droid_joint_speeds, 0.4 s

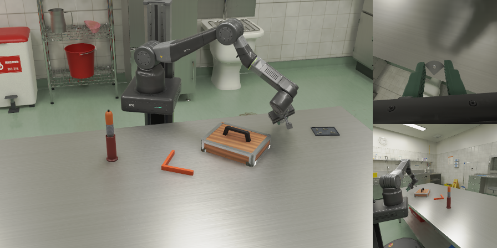R joints -73 74 46 46 73 26, 152 654 38, -68 14 -72, 29 -85 -44, 27. Torso joints 474. Base. Camera 2076 449 1005, -88 -11 -47, -14 99 1

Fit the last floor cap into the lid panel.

[-0.05, -0.06, 0.07, -0.12, -0.12, -0.57, 0.78, 0.000, 0.000, 0.000, 0.000]
